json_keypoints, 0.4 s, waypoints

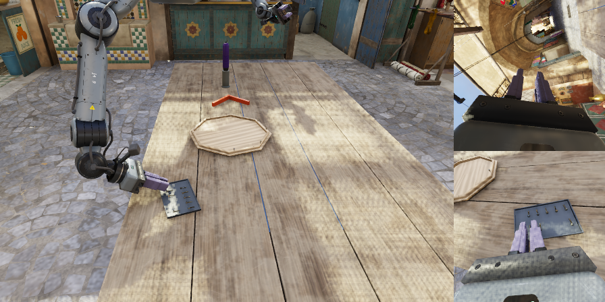R 99 -639 37, 72 41 -56, 49 -87 0, 10. L 426 166 411, 20 -96 21, 61 -4 -79, 27. Base. Camera 389 -1292 595, -13 83 -54, 99 16 1
{"right": {"points": [11.9, -688.0, 103.8, 91.3, -626.1, 36.8, 106.0, -652.2, 36.8]}, "left": {"points": [402.1, 280.8, 385.5, 440.0, 164.8, 392.2, 411.4, 166.8, 428.8]}, "base": [0.0, 0.0, 0.000]}

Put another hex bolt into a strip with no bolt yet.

{"right": {"points": [57.3, -660.9, 92.1, 137.3, -600.2, 24.8, 151.8, -626.4, 25.0]}, "left": {"points": [402.1, 280.8, 385.5, 440.1, 164.8, 392.2, 411.5, 166.9, 428.9]}, "base": [0.1, -0.1, 0.000]}
